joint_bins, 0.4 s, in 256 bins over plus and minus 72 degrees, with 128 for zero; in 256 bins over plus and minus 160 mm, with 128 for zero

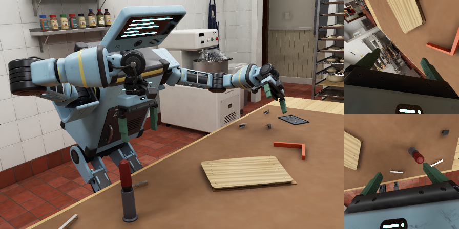R joints 155 53 -112 102 111 -93 46, 495 -299 1027, 0 0 -100, 0 -100 0, 110. L joints 79 61 -32 81 114 -64 -1, 626 376 972, 51 -72 -47, 30 66 -68, 110. Torso joints 360. Base. Camera 1190 -921 1352, -64 71 -29, 75 66 -6

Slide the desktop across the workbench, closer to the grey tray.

128 128 128 128 128 128 128 255 143 102 103 116 113 136 132 255 129 128 128 128
